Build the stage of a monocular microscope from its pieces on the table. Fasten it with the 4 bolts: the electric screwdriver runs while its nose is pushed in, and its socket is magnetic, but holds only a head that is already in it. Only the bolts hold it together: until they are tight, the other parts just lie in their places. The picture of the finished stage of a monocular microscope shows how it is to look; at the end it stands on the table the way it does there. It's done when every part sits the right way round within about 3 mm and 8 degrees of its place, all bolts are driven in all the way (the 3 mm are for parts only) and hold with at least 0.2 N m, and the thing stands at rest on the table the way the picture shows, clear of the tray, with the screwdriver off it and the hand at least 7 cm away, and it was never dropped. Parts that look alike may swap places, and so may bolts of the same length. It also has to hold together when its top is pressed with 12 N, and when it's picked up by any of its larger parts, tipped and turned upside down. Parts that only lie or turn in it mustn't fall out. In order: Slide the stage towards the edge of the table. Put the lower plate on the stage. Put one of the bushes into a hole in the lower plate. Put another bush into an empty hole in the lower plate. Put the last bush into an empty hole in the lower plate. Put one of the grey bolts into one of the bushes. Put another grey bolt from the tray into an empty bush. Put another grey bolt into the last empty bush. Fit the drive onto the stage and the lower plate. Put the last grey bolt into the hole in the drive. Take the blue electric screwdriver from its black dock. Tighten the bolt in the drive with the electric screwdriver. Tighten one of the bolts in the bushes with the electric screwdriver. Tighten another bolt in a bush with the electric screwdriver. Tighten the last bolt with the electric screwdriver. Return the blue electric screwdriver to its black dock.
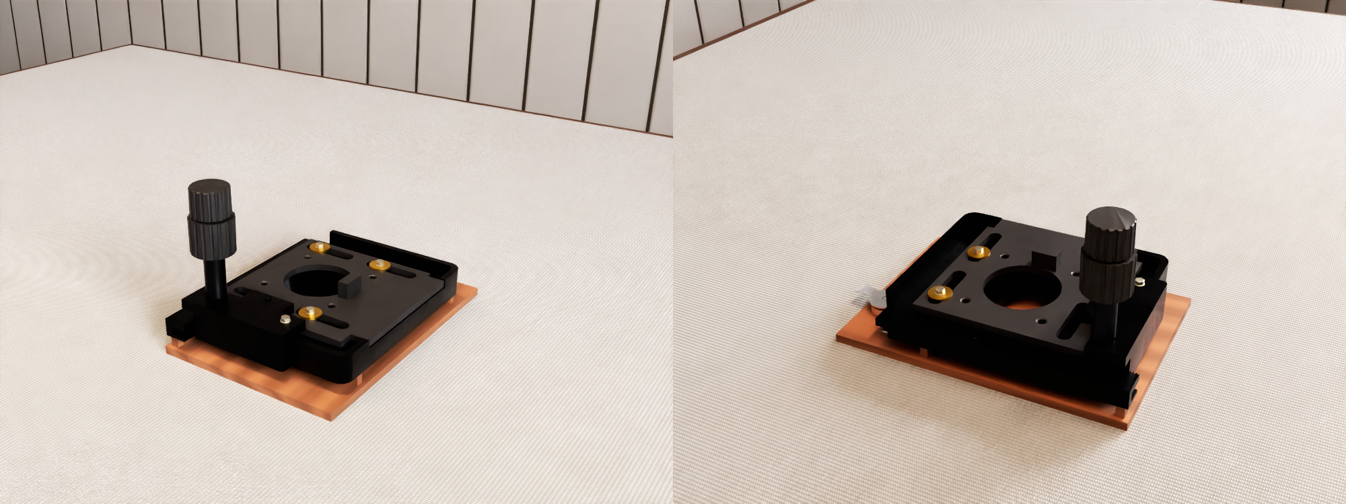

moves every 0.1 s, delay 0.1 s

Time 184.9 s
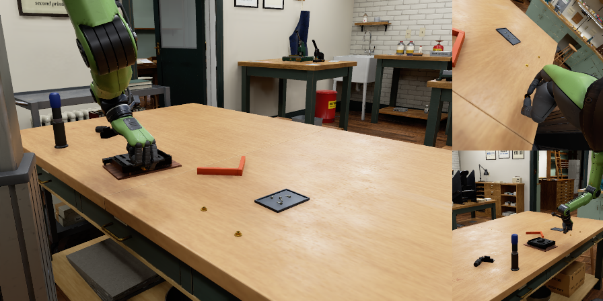C517 R449588476500600500576500435002t517534606i518560607m507544568r490541560e448511429

R500500500
hold
R499500501 B502500506
R497499504500499501500i500499500 B508500519
R493498510499497502500 B514500536
R489498515499496503500 B520501551
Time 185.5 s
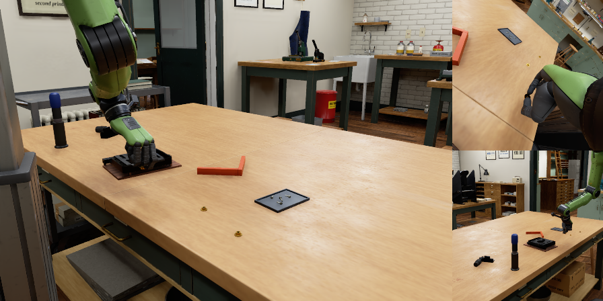C517 R446588480499600500579501439002t517535606i518560608m507544568r490541560e445511436

R487498516499495504500i500498499 B524501563
R488498513499495503500 B527502569
R491498508499497502500 B527502572
R494499504500498501500 B527502570
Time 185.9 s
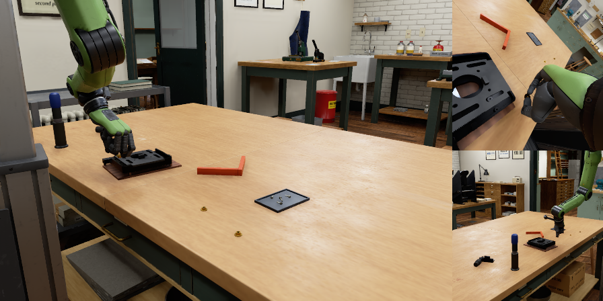C517 R420587505494600497592504460002t517535606i518560608m507544568r490541560e430512460

R499500500 B525502564
R503500497501501499500 B522501555
R507500495501502498500 B517501542
R511501492501503498500 B511501527
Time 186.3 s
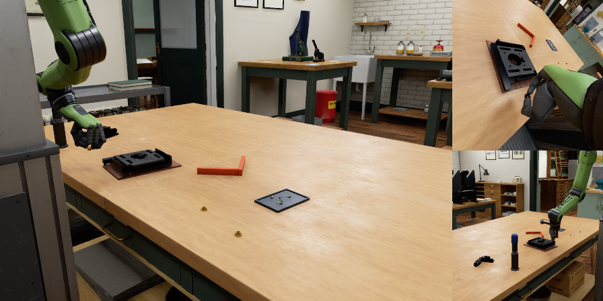C517 R397587519495600496597504477002t517535606i518560608m507544568r490541560e417512475

R515502491502504497500 B504500512
R517502490503505497500
R515502491502504498500
R508501495501502498500
